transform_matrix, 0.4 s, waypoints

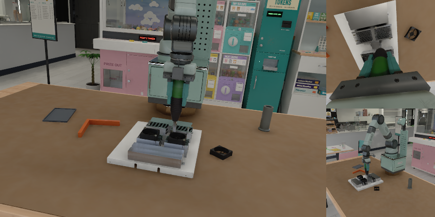R 404 51 175, 0 -1 -100, 1 100 -1, 37. Camera 1210 152 428, -93 -17 -33, -20 98 7
matrix: -1.000 0.013 -0.001 0.404 0.013 1.000 -0.005 0.051 0.001 -0.005 -1.000 0.175; gripper: 0.037

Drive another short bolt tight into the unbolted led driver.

matrix: -1.000 0.013 -0.002 0.403 0.013 1.000 -0.003 0.050 0.002 -0.003 -1.000 0.179; gripper: 0.000
